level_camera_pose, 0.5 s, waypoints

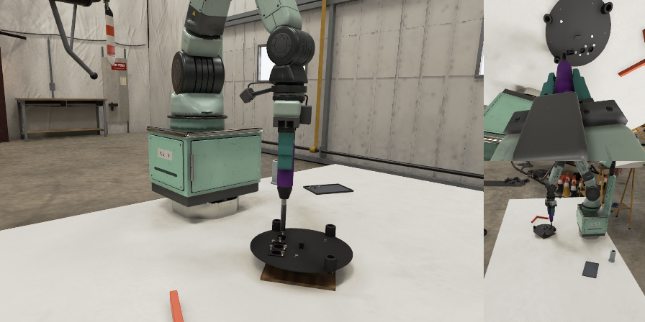R 92 134 704, 0 100 0, -20 0 -98, 34. Camera 1091, 0 19 98, 100 -2 0
R523533426500600500480500402034

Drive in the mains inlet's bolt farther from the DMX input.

R523534426500600500480499402000
